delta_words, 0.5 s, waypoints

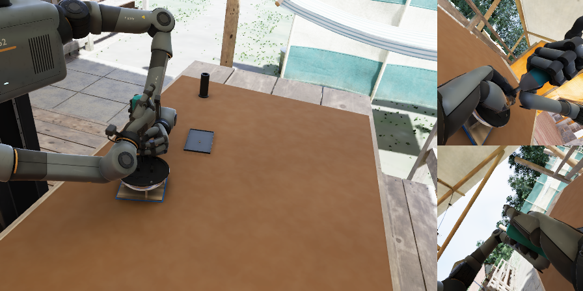R -198 457 916, -48 -32 81, 87 -16 46, 0, tips 71 93 78, 24 39 90, 6 27 75, -12 26 70. L -176 597 866, -68 0 -74, -74 0 68, 0, tips 16 -43 122, 24 -52 123, 6 -49 123, -14 -43 57. Base. Camera 1478, 6 55 83, 99 -10 0

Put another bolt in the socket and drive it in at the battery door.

R right 0 tipaway 0t495502501i500499492m500502493r500502494 L right 5 away 3 ccw 1t506472486i499517492m500511493r500500500 B500500500
